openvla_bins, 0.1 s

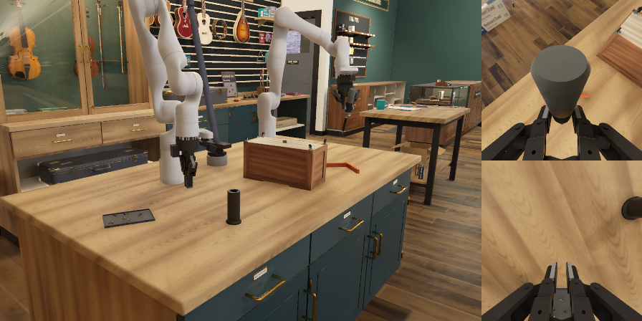R -171 63 1237, -1 97 24, 41 22 -89, 14. L 506 -261 1785, 6 96 -27, -99 3 -13, 30. Camera 464, 1 -97 -24

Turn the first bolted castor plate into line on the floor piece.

139 123 133 128 141 132 54 128 128 128 128 128 128 0
